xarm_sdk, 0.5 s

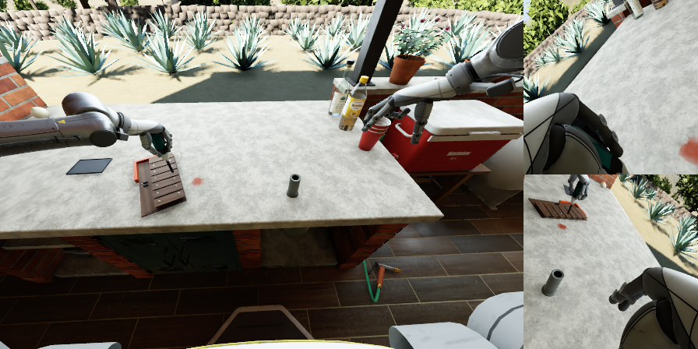R 539 -379 281, 0 0 -100, 64 77 0, 104, tips 9 -10 133, 26 112 135, 7 112 136, -11 43 71. L 662 338 147, 7 0 -100, -84 54 -6, 21, tips 16 -32 133, 25 -64 134, 6 -75 136, -11 -65 131. Base. Camera 134 -4 551, 69 -3 -72, -4 -100 0
right.set_servo_cartesian([538.7, -378.5, 280.9, -179.9, -0.1, 139.9])
right.set_gripper_position(850)
right.move_thumb(8.8, -9.8, 133.1)
right.move_index(25.8, 112.3, 134.9)
right.move_middle(7.1, 112.2, 135.7)
right.move_ring(-11.1, 43.4, 71.1)
left.set_servo_cartesian([661.9, 338.4, 147.4, -176.6, 2.1, -122.4])
left.set_gripper_position(175)
left.move_thumb(15.6, -31.9, 133.0)
left.move_index(25.2, -64.5, 134.3)
left.move_middle(6.3, -74.5, 135.6)
left.move_ring(-11.5, -65.2, 130.7)
base.move(0.0, 0.0, 0.0)

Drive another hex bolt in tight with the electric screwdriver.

right.set_servo_cartesian([538.9, -378.5, 280.8, -179.9, -0.1, 139.9])
right.set_gripper_position(846)
right.move_thumb(9.2, -9.8, 133.7)
right.move_index(26.0, 112.4, 134.6)
right.move_middle(7.1, 112.4, 135.6)
right.move_ring(-11.1, 43.1, 70.3)
left.set_servo_cartesian([661.7, 338.7, 145.3, -176.6, 2.0, -122.4])
left.set_gripper_position(54)
left.move_thumb(14.6, -56.8, 124.1)
left.move_index(24.1, -59.7, 132.7)
left.move_middle(5.8, -58.3, 129.3)
left.move_ring(-11.4, -60.3, 128.9)
base.move(0.0, 0.1, 0.0)
